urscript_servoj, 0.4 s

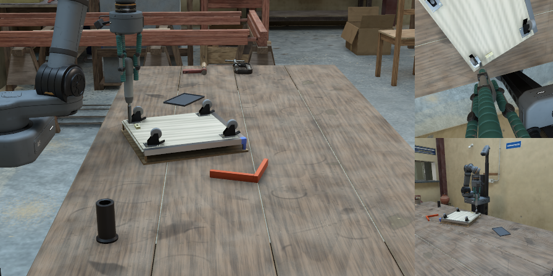R joints -14 -52 15 90 -28 91 9, 347 346 197, -1 -3 -100, 50 -87 2, 33. Torso joints 632. Base. Camera 623 -1547 649, -1 94 -33, 100 1 -1
servoj([-0.2530, -0.9098, 0.2624, 1.5681, -0.4820, 1.5906, 0.1657])
rq_move(189)
set_torso([0.632])
set_base([0.000, 0.000, 0.0000])

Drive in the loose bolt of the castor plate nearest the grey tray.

servoj([-0.2589, -0.9034, 0.2607, 1.5565, -0.4915, 1.6121, 0.1550])
rq_move(217)
